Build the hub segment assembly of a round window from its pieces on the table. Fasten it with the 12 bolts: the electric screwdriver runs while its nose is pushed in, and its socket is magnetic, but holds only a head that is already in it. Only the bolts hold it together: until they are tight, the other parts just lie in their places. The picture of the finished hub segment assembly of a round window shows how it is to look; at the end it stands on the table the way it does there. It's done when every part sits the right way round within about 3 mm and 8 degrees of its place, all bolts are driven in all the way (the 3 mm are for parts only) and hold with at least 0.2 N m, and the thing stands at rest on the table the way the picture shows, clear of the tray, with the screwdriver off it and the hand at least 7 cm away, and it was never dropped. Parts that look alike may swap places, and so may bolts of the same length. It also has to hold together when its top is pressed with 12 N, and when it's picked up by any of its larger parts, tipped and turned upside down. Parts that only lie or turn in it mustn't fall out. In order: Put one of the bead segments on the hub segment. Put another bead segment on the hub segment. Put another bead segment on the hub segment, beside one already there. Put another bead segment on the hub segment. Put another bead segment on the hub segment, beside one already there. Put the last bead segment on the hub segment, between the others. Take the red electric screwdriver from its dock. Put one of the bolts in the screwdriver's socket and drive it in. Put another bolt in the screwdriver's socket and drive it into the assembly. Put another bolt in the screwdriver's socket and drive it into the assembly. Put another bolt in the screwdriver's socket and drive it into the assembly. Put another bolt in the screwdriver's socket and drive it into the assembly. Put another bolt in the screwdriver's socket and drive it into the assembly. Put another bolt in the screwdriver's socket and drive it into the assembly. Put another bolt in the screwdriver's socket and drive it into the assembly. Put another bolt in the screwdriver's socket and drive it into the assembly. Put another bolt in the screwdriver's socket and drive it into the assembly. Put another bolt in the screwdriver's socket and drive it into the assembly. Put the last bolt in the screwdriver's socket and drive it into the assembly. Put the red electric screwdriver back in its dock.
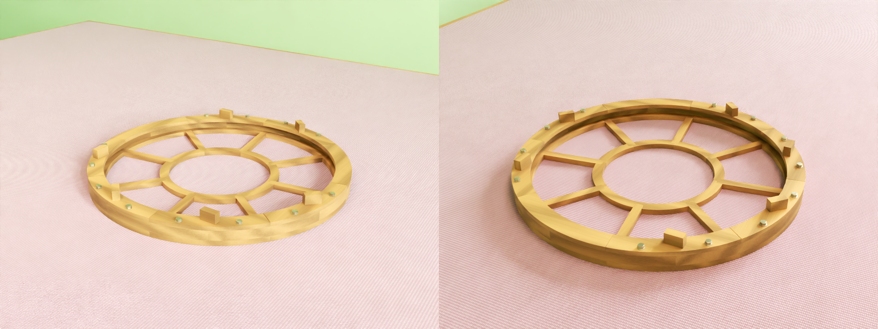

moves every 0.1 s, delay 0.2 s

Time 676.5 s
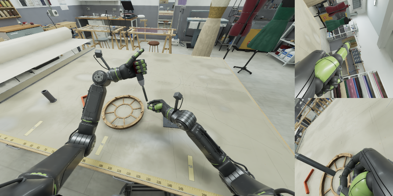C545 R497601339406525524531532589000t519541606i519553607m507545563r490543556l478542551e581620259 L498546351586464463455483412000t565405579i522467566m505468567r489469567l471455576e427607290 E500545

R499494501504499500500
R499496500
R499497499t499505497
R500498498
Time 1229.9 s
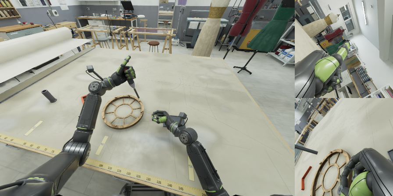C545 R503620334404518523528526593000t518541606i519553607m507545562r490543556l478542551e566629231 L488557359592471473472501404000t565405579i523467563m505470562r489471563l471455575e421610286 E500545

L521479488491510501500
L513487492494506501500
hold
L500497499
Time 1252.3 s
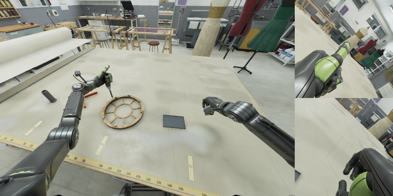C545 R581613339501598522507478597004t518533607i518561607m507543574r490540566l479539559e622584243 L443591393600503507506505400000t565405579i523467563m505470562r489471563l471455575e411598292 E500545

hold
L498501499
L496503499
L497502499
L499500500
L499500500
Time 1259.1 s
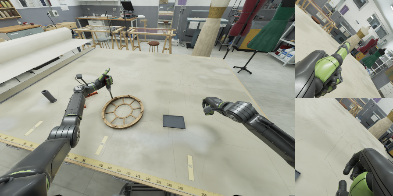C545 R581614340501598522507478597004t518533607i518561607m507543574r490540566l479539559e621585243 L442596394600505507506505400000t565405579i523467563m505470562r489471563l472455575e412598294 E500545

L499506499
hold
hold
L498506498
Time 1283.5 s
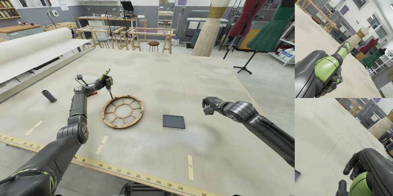C545 R581613340501598522507478597004t518533607i518561607m507543574r490540566l479539559e621585244 L442597394600505507507505400000t565405579i523467563m505470562r489471563l472455575e419599296 E500545

L499501499
L499500499
L501500498500500501500
L511503498500500507500
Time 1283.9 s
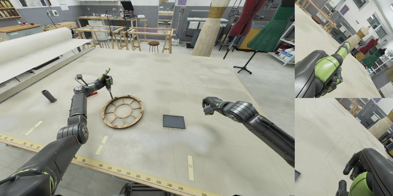C545 R581613340501598522507478597004t518533607i518561607m507543574r490540566l479539559e621585243 L442597394600505507506505400000t565405579i523467563m505470562r489471563l472455575e419599296 E500545

L522507498500500513500
L526510498500500517500
L526511498500500517500
L525513499500500517500
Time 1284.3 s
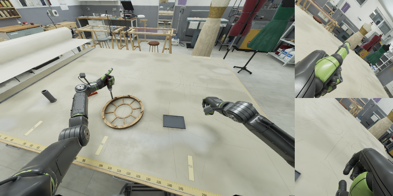C545 R581613340501598522507478597004t518533607i518561607m507543574r490540566l479539559e622585243 L447598394599515507506506400000t565405579i523467563m505470562r489471563l472455575e421601294 E500545

L523515500500500517500
L522517499500500517500
L519515498500500516500
L514503499500500509500
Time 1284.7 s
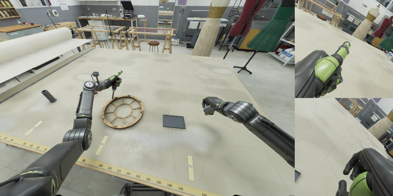C545 R581613340501598522507478597004t518533607i518561607m507543574r490540566l479539559e622585243 L458605394591540507504507400000t565405579i523467563m505470562r489471563l472455575e423604293 E500545

L509488498500500503500
L505473496502499505500
L501466492504497510500
L491463485506496517500
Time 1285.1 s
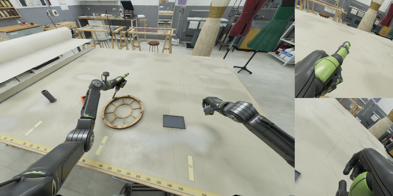C545 R581613339501598522507478597004t518533607i518561607m507543574r490540566l479539559e622584243 L465607393584554507503508400000t565405579i523467563m505470562r489471563l471455575e425604292 E500545

L481465478508495524500
L475472474509494527500
L472481471509494527500
L470489470509494527500
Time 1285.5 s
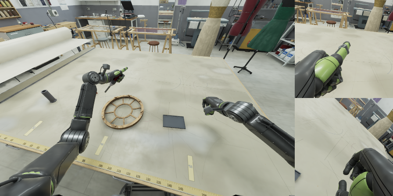C545 R581613339501598522507478597004t518533607i518561607m507543574r490540566l479539559e622584243 L461594388568571517506518402000t565405579i523467563m505470562r489471563l471455575e418604291 E500545

L468494469509494527500
L467497469509494527500
L468498469509494526500
L474499474507495521500
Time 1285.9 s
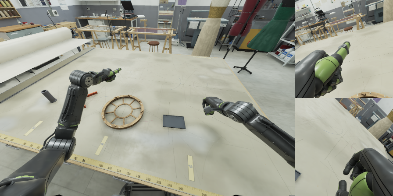C545 R581613340501598522507478597004t518533607i518561607m507543574r490540566l479539559e622584243 L447589376534587535506535407000t565405579i523467563m505470562r489471562l471455575e407605283 E500545

L482500481505497516500
L490500490502499509500
hold
hold
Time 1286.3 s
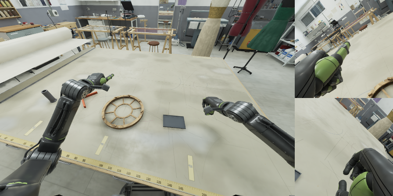C545 R581613340501598522507478597004t518533607i518561607m507543574r490540566l479539559e622585243 L434589366503588547500547412000t565405579i523467563m505470562r489471562l472455575e397606274 E500545

hold
hold
hold
hold
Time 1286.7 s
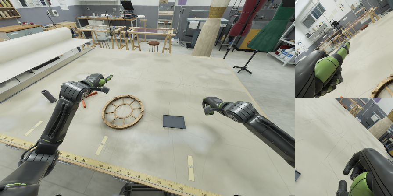C545 R581613340501598522507478597004t518533607i518561607m507543574r490540566l479539559e622585243 L434589365501588547499547412000t565405579i523467563m505470562r489471562l472455575e396606273 E500545

B497502500
B488509500
B476517501
B469523501
B471522501
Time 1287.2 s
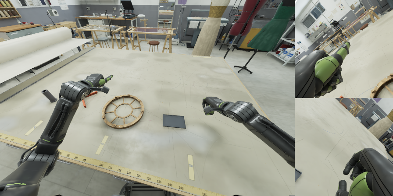C546 R581614339501598521507479597004t518533607i518561607m507543574r490540566l479539559e621584241 L433589365501588547499547412000t565405579i523467563m505470562r489471562l472455575e395605271 E500545

B480515500
R503503505499500500500 L504501505499500501500
B501505500
B505511500
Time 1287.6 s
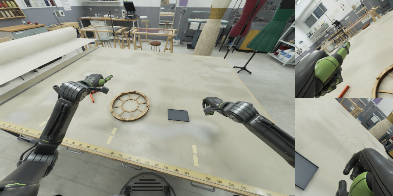C545 R582612340502597523507477597004t518533607i518561607m507543574r490540566l479539559e624585246 L434589366502588548499548412000t565405579i523467563m505470562r489471562l471455575e398606276 E500545

B506519500
B507527500
B508535500
B509541500
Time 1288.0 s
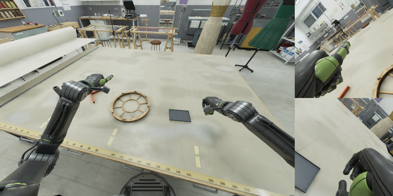C545 R580614340501598521507479598004t518533607i518561607m507543574r490540566l479539559e619585243 L433589365500588547499547412000t565405579i523467563m505470562r489471562l472455575e394605272 E500545

B511547500
B513551499
B514556499
B514559500
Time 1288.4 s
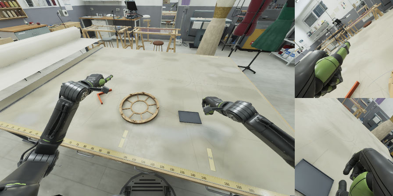C545 R581613340502598522507478597004t518533607i518561607m507543574r490540566l479539559e621585244 L433589365501588547499547412000t565405579i523467563m505470562r489471562l472455575e396606274 E500545

B515563500
B516566500
R499498499 B517567499
B517567499
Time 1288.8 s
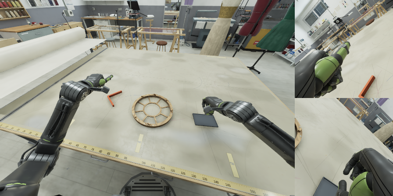C545 R581613340502598521507479597004t518533607i518561607m507543574r490540566l479539559e621585244 L433589365501588547499547412000t565405579i523467563m505470562r489471562l471455575e396606273 E500545

B517568500
B516567500
B516565499
B515563499
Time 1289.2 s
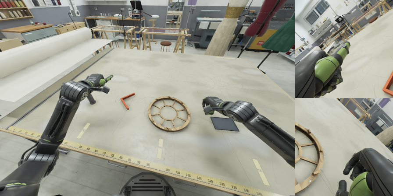C545 R581613340502598521507479597004t518533607i518561607m507543574r490540566l479539559e622585243 L434589365501588547499547412000t565405579i523467563m505470562r489471562l471455575e396605273 E500545

B514560500
B514556500
B513551500
B511546500
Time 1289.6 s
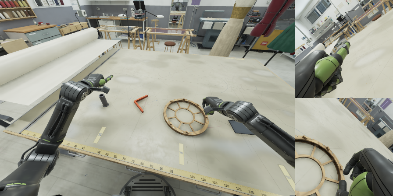C545 R581613340502598521507479597004t518533607i518561607m507543574r490540566l479539559e622585243 L434589365501588547499547412000t565405579i523467563m505470562r489471562l472455575e397605273 E500545

B510540499
B508534499
B506527500
B505520500
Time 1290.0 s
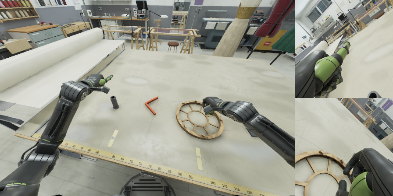C545 R581613340502598521507479597004t518533607i518561607m507543574r490540566l479539559e623585243 L434589365501588547499547412000t565405579i523467563m505470562r489471562l471455575e397605273 E500545

B504513500
B502506500
hold
hold
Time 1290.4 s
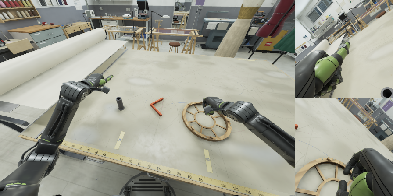C545 R582613340502598521507479597004t518533607i518561607m507543574r490540566l479539559e623584243 L434589365501588547499547412000t565405579i523467563m505470562r489471562l471455575e397606273 E500545

hold
hold
hold
hold
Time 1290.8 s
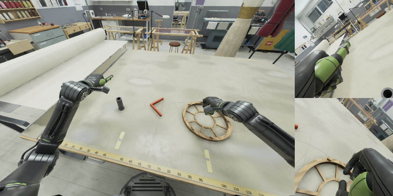C545 R581613340502598521507478597004t518533607i518561607m507543574r490540566l479539559e621585243 L434589365501588547499547412000t565405579i523467563m505470562r489471562l472455575e396606273 E500545

hold
hold
hold
hold
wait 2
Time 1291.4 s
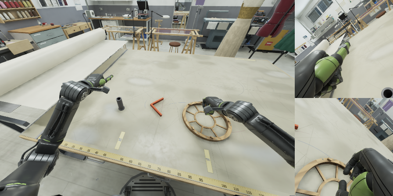C545 R581613340502598521507479597004t518533607i518561607m507543574r490540566l479539559e622585243 L434589365501588547499547412000t565405579i523467563m505470562r489471562l472455575e396606273 E500545

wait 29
L501495499499501498500
L503490500497503492500
L505485501495505485500
L507480501494508479500
L509477501493509475500
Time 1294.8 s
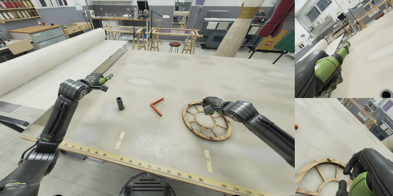C545 R581613340502598521507479597004t518533607i518561607m507543574r490540566l479539559e622585243 L435588365507589545500546411000t565405579i523467563m505470562r489471562l471455575e397605274 E500545

L509476502493509474500
L509478502493509474500
L509478503493509474500
L511480503493509475500
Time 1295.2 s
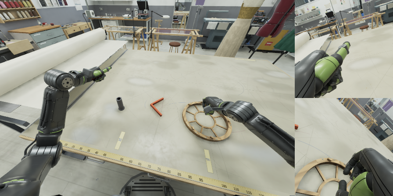C545 R581613340502598521507478597004t518533607i518561607m507543574r490540566l479539559e622585243 L440579366544583533503535406000t565405579i523467563m505470562r489471562l471455575e399603279 E500545

L513482502493509475500
L515485503493509474500
L518487505493509474500l500501498
L520490505492509475500
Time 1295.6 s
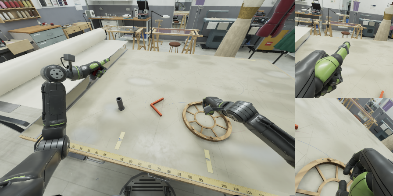C545 R581613340502598521507479597004t518533607i518561607m507543574r490540566l479539559e622585243 L447570367577561516502523403000t565404579i523467563m505470562r489471562l471455575e405603284 E500545

L521493504492509476500
L522496503492509477500
L519499503492508479500
L514505502494505485500
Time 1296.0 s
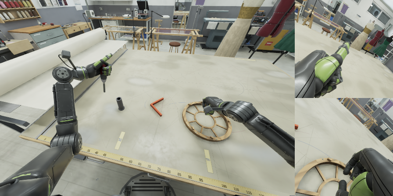C545 R581613340502598521507479597004t518533607i518561607m507543574r490540566l479539559e622585243 L456565369596527497494511401000t565404579i523467563m505470562r489471562l472456575e415605288 E500545

L507513500498502494500
L501514499
L499506499
L499500499
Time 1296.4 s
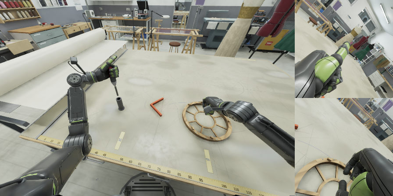C545 R581613340502598521507479597004t518533607i518561607m507543574r490540566l479539559e621584243 L463568370599503488487504401000t565404579i523467563m505470562r489471562l472456575e423609287 E500545

hold
hold
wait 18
L499503499
L498510501
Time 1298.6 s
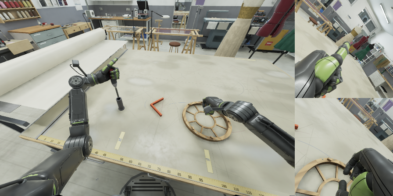C545 R581613340502598521507479597004t518533607i518561607m507543574r490540566l479539559e622585243 L463569370599503488488505401000t565404579i523467563m505470562r489471562l472456575e423609287 E500545

L498512501
L498511500
L499510499
L499510498
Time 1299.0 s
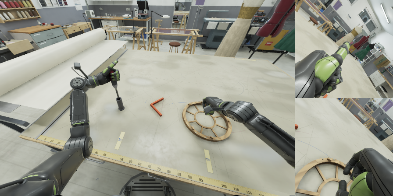C545 R581613340502598521507479597004t518533607i518561607m507543574r490540566l479539559e622585243 L463574370599503488488505401000t565404579i523467563m505470562r489471562l472456575e424610286 E500545

L499514498e493503494
L499518499
L499519500
L500519500
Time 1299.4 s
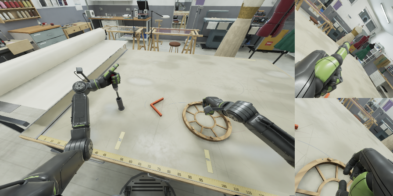C545 R581613340502598521507479597004t518533607i518561607m507543574r490540566l479539559e622584243 L463579370599503488488505401000t565404579i523467563m505470562r489471562l472456575e423612284 E500545

L500518500
L499519499
L499519498
L498519498
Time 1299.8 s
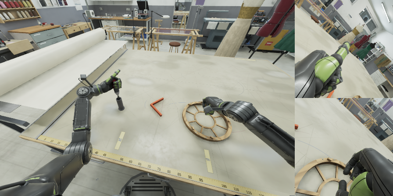C545 R581613340502598521507479597004t518533607i518561607m507543574r490540566l479539559e622585243 L463588371599503488488505401000t565404579i523467563m505470562r489471562l472456575e423614282 E500545

L498512499
hold
hold
hold
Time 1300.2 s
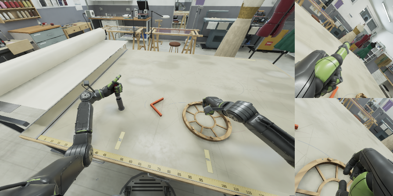C545 R581613340502598521507479597004t518533607i518561607m507543574r490540566l479539559e622585243 L462597371599503488488505401000t565404579i523467563m505470562r489471562l472456575e424615280 E500545

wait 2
L499500499
L499502499
L499503498
L499504498
